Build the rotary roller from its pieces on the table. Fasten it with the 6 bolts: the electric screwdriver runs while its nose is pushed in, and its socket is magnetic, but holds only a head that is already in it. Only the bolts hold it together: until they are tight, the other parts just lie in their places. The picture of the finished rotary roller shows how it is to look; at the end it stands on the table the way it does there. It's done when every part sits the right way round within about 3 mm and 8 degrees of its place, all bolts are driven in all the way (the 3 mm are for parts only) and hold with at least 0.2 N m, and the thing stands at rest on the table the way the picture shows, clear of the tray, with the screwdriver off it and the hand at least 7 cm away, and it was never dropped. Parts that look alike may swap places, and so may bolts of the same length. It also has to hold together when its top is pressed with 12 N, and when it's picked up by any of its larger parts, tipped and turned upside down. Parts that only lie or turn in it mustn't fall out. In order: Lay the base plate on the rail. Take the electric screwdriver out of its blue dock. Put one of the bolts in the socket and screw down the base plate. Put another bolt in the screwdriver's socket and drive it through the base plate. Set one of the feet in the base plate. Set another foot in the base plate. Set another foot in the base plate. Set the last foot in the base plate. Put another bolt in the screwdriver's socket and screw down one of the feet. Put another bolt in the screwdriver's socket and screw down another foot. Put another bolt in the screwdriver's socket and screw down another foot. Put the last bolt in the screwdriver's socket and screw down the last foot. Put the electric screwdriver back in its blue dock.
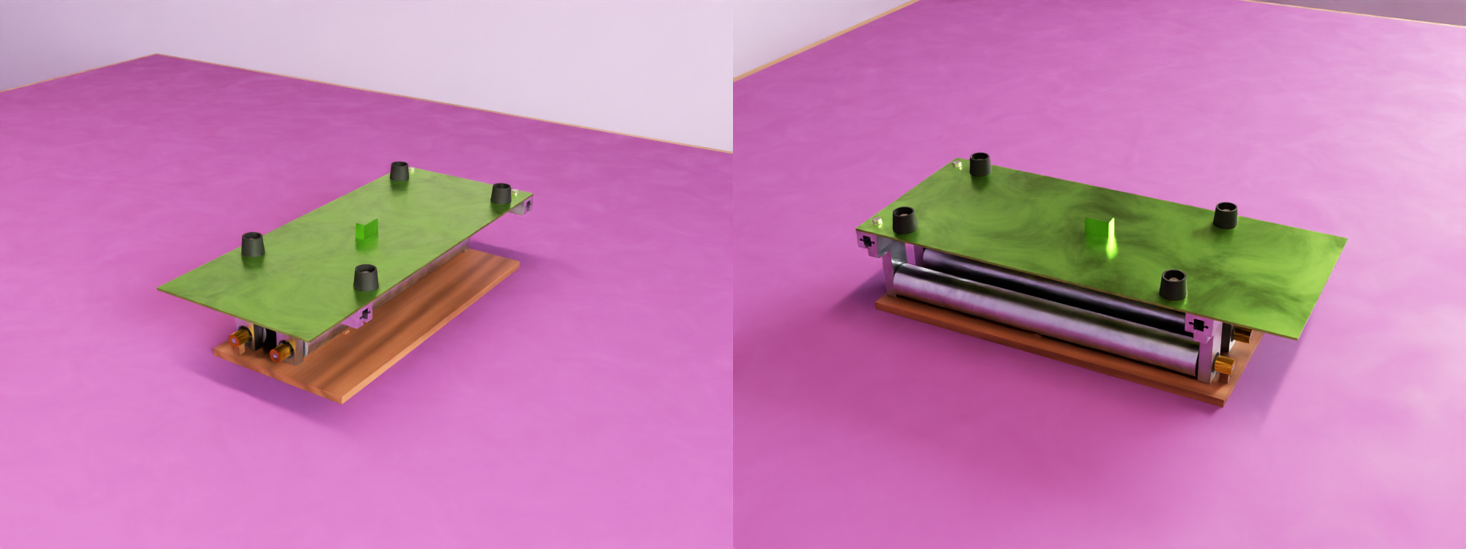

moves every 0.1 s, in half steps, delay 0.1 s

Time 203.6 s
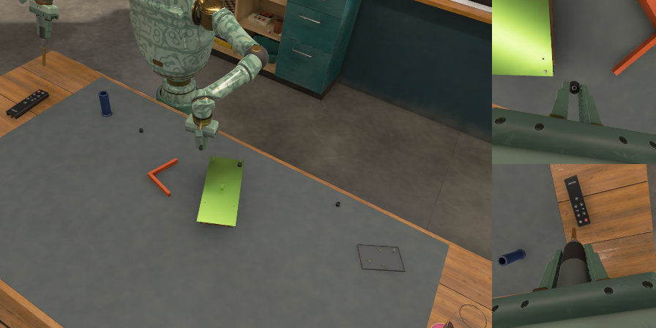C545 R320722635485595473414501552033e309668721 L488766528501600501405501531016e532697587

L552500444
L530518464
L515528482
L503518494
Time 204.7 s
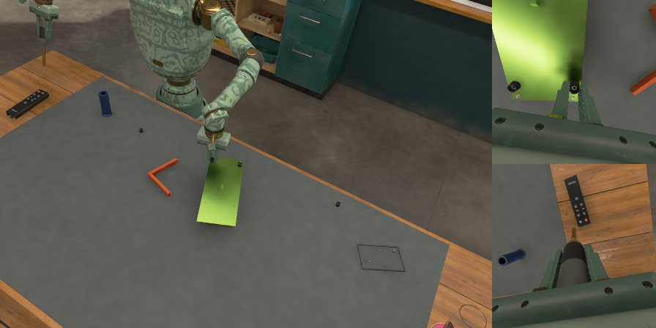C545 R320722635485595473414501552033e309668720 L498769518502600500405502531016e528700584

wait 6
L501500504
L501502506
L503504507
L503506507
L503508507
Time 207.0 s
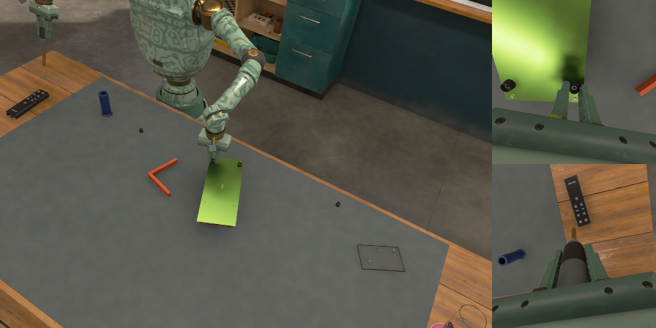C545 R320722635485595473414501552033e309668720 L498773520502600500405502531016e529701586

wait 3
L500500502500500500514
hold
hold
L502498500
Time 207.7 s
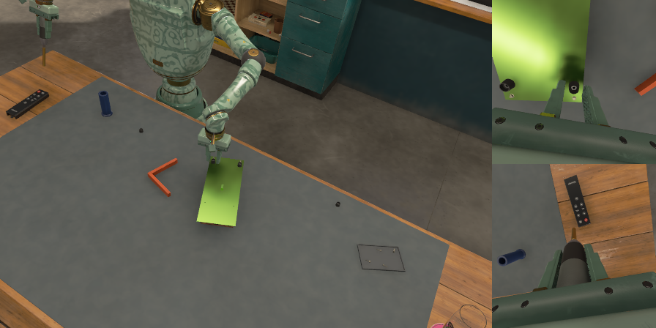C545 R320722635485595473414501552033e309668720 L498773520502600500405502531030e530701586

hold
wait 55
L500496500
L502486500
L497474504
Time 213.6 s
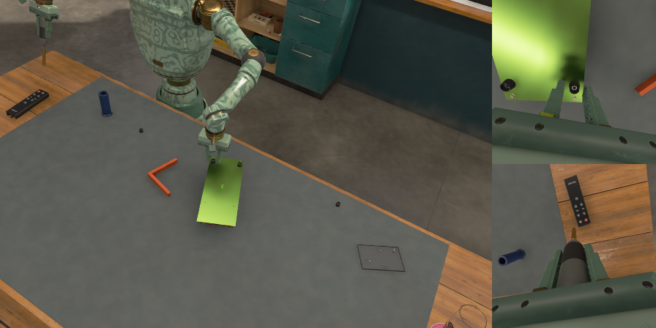C545 R320722635485595473414501552033e309668720 L498773520502600500405502531030e530701586

L477474519
L450482534500500500503
L427494549
L415504559
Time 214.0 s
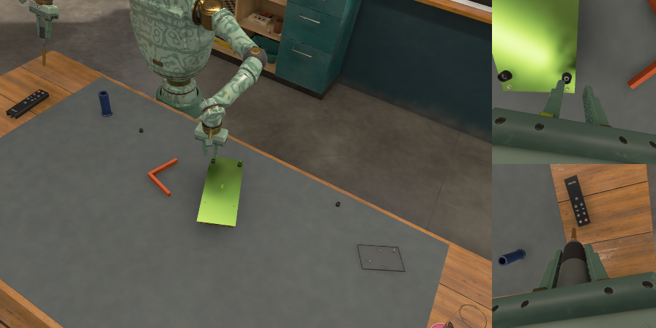C545 R320722635485595473414501552033e309668720 L494769524502600500405502531033e531699586

L411508564
L408510566
L408510566
L406512566
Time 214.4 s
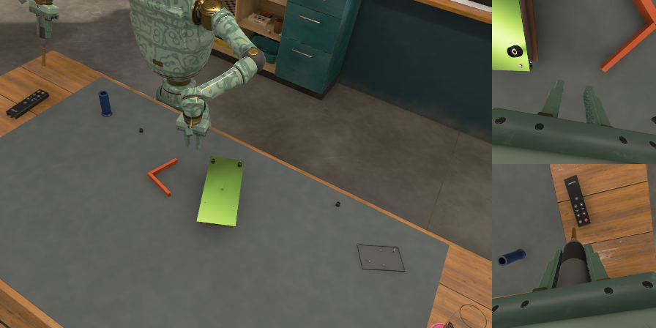C545 R320722635485595473414501552033e309668720 L475770536502600499405502531033e529700585

L411510564
L412510567e455504478
L412508567
L410508566
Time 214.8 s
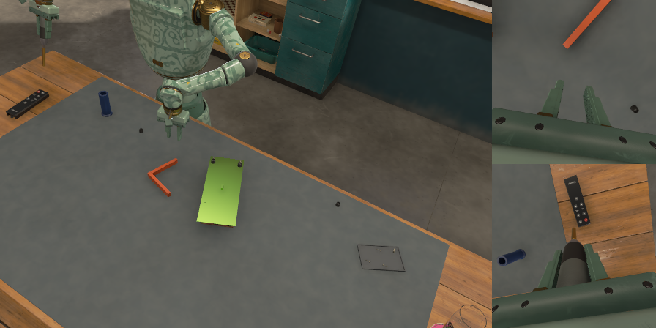C545 R320722635485595473414501552033e309668720 L456772550502600500405502531033e521702581

L410512568
L410514566
L412514565
L413516563
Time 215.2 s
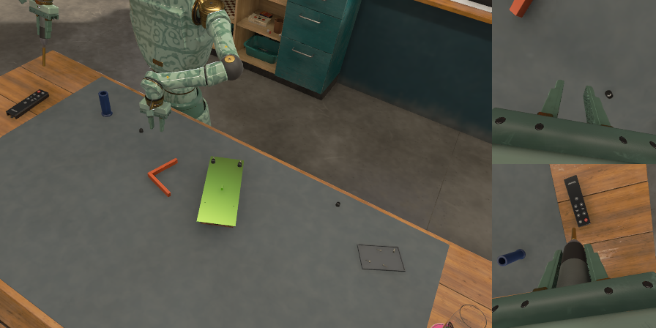C545 R320722635485595473414501552033e309668720 L437775563502600500405502531033e507704576

L422520558
L438524545
L461530526
L482534511
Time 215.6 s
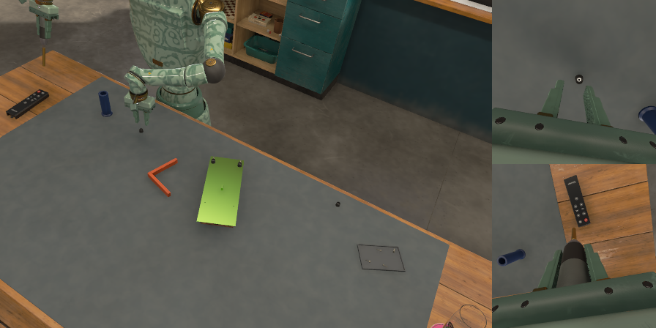C545 R320722635485595473414501552033e309668720 L421779575502600500405502531033e491708575

L495522503
hold
hold
hold
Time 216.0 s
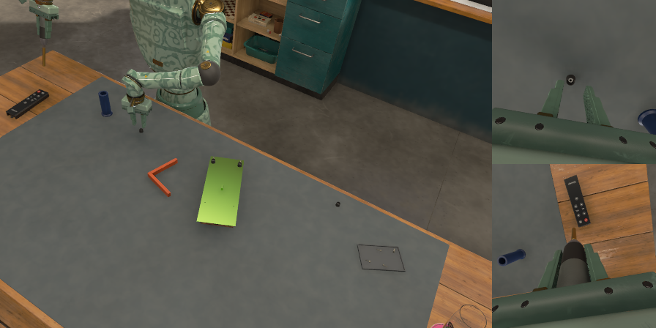C545 R320722635485595473414501552033e309668720 L418784576502600500405502531033e489711575

L502500500
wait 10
L502506500
L506522499
L509532497
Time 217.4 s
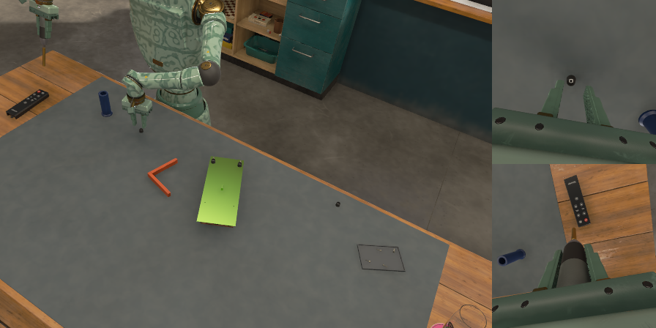C545 R320722635485595473414501552033e309668720 L419785576502600500405502531033e489711576

L508530499
L504520501
hold
hold
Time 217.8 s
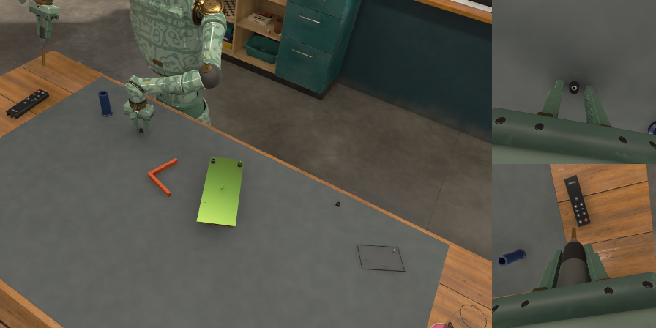C545 R320722635485595473414501552033e309668720 L420791576502600500405502531033e489714577

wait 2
L502500500500500500496
hold
L502500500500500500496
L500498500
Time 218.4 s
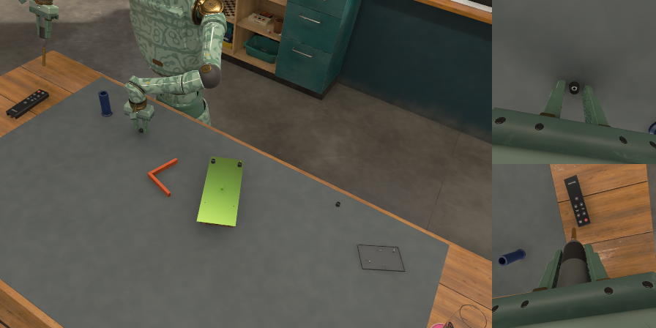C545 R320722635485595473414501552033e309668720 L420791576502600500405502531029e489715577

L500498500500500500496
hold
L500498502500500500496
hold
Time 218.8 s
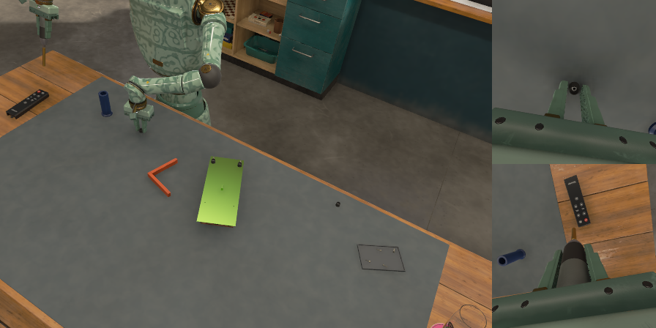C545 R320722635485595473414501552033e309668720 L420791576502600500405502531021e489715577

L502500500500500500496
L502500500
L502500500500500500496
hold
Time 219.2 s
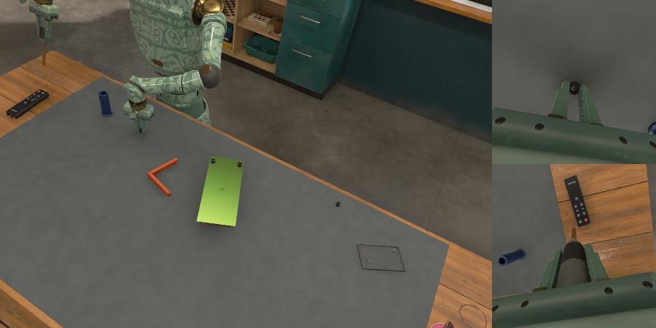C545 R320722635485595473414501552033e309668720 L420791576502600500405502531015e489715577

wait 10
L502492500
L500482502
L488466498
L471454489
L451446480
